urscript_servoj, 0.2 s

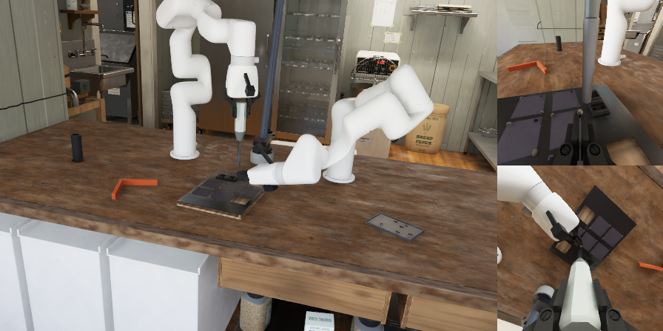R joints 51 -11 -2 118 0 73 17, 335 -7 291, -1 1 -100, 54 -84 -1, 34. L joints 128 -59 -113 142 39 30 -137, 351 20 66, -30 -90 -30, -95 31 1, 2. Camera 1652 373 604, -91 -24 -35, -27 96 5
servoj([0.8920, -0.1847, -0.0287, 2.0567, 0.0022, 1.2686, 0.2901]) # right
rq_move(159) # right
servoj([2.2391, -1.0281, -1.9772, 2.4818, 0.6810, 0.5252, -2.3965]) # left
rq_move(250) # left

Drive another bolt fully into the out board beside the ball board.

servoj([0.8920, -0.1853, -0.0286, 2.0540, 0.0020, 1.2714, 0.2908]) # right
rq_move(255) # right
servoj([2.2437, -1.0348, -1.9741, 2.4842, 0.6848, 0.5090, -2.3992]) # left
rq_move(255) # left
